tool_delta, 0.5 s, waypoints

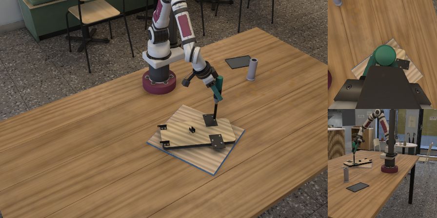R 218 873 1100, 48 87 12, 24 0 -97, 30. Camera 1045, 0 65 76, 100 0 0

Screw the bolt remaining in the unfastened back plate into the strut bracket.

R496500506500500500470
